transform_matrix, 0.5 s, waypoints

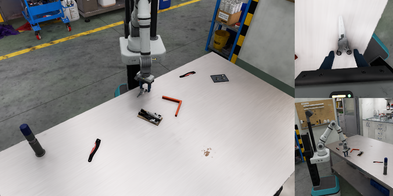R 450 4 15, -1 -1 -100, -67 -74 1, 54. Base. Camera 1509 -167 979, -70 13 -70, 16 99 2
matrix: 0.740 -0.672 -0.005 0.450 -0.672 -0.740 -0.005 0.004 -0.001 0.007 -1.000 0.015; gripper: 0.054
base: 0.000 0.000 0.000

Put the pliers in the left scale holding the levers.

matrix: 0.740 -0.672 -0.004 0.450 -0.672 -0.740 -0.005 0.004 0.001 0.007 -1.000 0.013; gripper: 0.014
